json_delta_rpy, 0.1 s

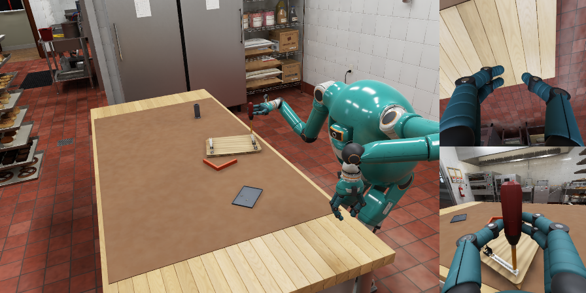R 333 -572 925, 95 32 3, 32 -95 2, 24, tips 0 -21 145, 12 20 146, -12 20 146. L 411 399 893, 0 0 -100, -96 27 0, 29, tips 0 24 145, 12 -22 146, -12 -23 146. Base. Camera 1091 1181 1669, -26 -85 -45, -94 33 -7

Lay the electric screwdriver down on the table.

{"right": {"position": {"x": 0.5, "y": 1.3, "z": 9.0}, "grip": 0.07}}
